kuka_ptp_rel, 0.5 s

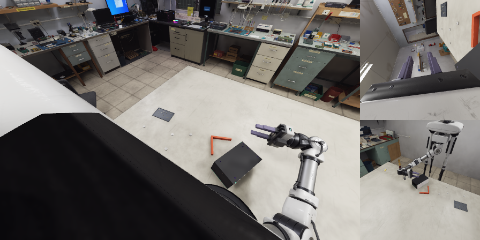R joints 63 53 -65 77 -40 103 12, 709 -55 244, -23 97 1, -1 0 -100, 37. Torso joints 683. Base. Head 35 50. Camera 233 45 710, 53 37 -77, 57 -82 0

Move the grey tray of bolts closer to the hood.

SET_base({forward 0.0, left 36.4, turn_left 0.00})
